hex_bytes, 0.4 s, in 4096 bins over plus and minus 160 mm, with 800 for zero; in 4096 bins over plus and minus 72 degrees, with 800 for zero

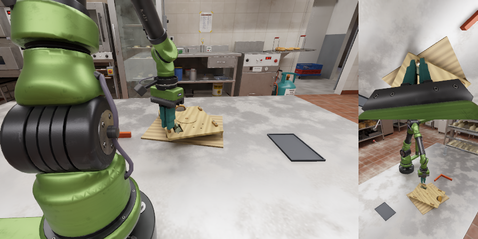R -40 245 486, 0 100 0, -80 0 60, 11. Camera 314, -1 43 90, 100 1 0

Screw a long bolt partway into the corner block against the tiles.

7EC7CD7F580580D45FE0C
